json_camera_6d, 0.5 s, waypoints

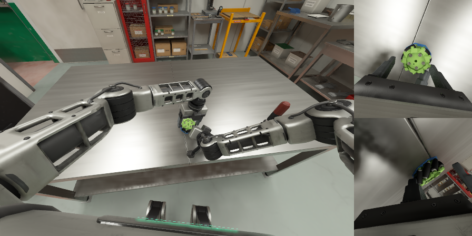R 103 57 598, -5 -22 97, -89 -44 -15, 0. L 58 30 593, -16 66 73, 95 -10 29, 89. Base. Head 5 50. Camera 516, 0 -64 -77
{"right": {"position": [0.103, 0.057, 0.598], "rotation": [-0.461, 0.871, 0.168, -0.886, -0.441, -0.147], "gripper": 0.000}, "left": {"position": [0.058, 0.030, 0.593], "rotation": [-0.262, -0.744, 0.614, 0.952, -0.096, 0.290], "gripper": 0.089}, "base": [0.000, 0.000, 0.000], "head": [0.088, 0.874]}

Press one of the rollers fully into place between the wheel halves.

{"right": {"position": [0.105, 0.051, 0.605], "rotation": [-0.463, 0.868, 0.178, -0.885, -0.443, -0.142], "gripper": 0.000}, "left": {"position": [0.055, 0.031, 0.593], "rotation": [-0.261, -0.741, 0.619, 0.951, -0.086, 0.298], "gripper": 0.088}, "base": [0.000, 0.000, 0.000], "head": [0.088, 0.873]}
